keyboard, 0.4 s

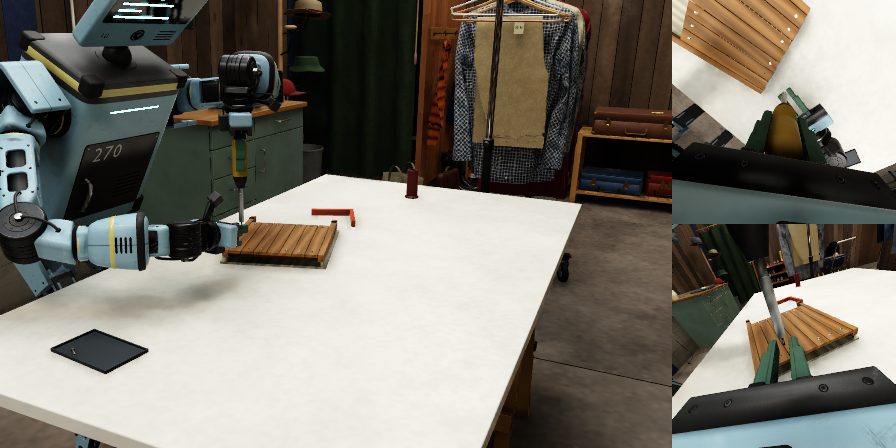R -220 455 1468, 41 15 90, 91 1 -42, 15. L -216 303 1476, -1 100 0, 23 0 -97, 34. Base. Camera 1328, 0 29 96, 100 -2 0

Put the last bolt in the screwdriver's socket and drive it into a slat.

R> a24 f2 s44 k5 q1 l1 L> a13 f17 w35 x9
